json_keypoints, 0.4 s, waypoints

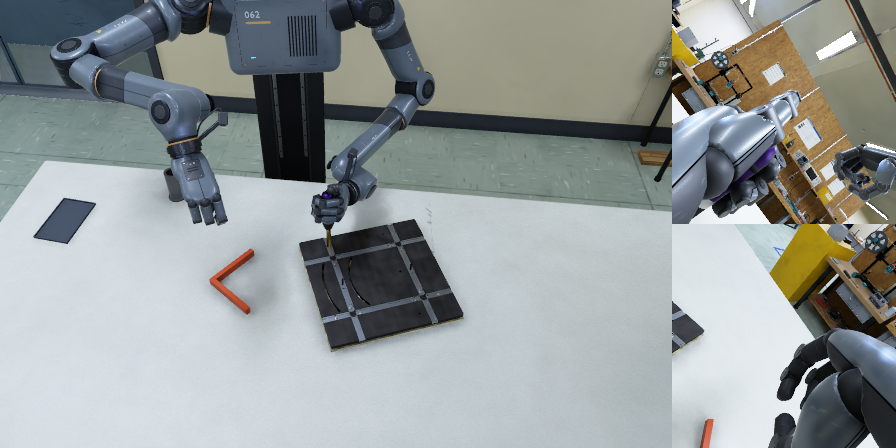R 609 -150 274, 0 0 -100, 95 32 0, 3, tips 17 32 107, 25 60 109, 6 44 75, -13 40 67. L 490 32 189, 26 -93 25, -93 -31 -21, 0, tips 69 -94 79, 25 -46 84, 6 -35 72, -13 -37 72. Base. Camera 1411 43 1087, -69 5 -73, 7 100 0
{"right": {"points": [608.8, -150.6, 393.6, 597.9, -153.7, 273.6, 619.5, -146.5, 273.6], "thumb": [16.8, 32.5, 107.4], "index": [25.1, 59.9, 109.2], "middle": [5.6, 43.6, 74.7], "ring": [-13.1, 40.3, 66.5]}, "left": {"points": [458.8, 143.7, 158.4, 480.3, 28.6, 186.6, 498.8, 34.8, 190.7], "thumb": [69.4, -93.9, 79.1], "index": [24.6, -46.2, 83.8], "middle": [5.6, -35.0, 71.8], "ring": [-12.7, -37.0, 72.0]}, "base": [0.0, 0.0, 0.000]}

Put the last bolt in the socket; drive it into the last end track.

{"right": {"points": [609.1, -150.1, 393.5, 598.4, -153.3, 273.5, 620.1, -146.0, 273.6], "thumb": [16.8, 32.0, 107.4], "index": [25.5, 60.0, 109.2], "middle": [5.6, 43.6, 74.2], "ring": [-13.2, 40.3, 66.6]}, "left": {"points": [457.6, 145.2, 153.2, 479.4, 29.9, 180.4, 498.1, 36.1, 184.1], "thumb": [67.2, -95.3, 79.3], "index": [24.7, -45.6, 80.7], "middle": [5.6, -36.9, 67.6], "ring": [-12.7, -37.5, 68.3]}, "base": [0.0, -0.1, 0.000]}
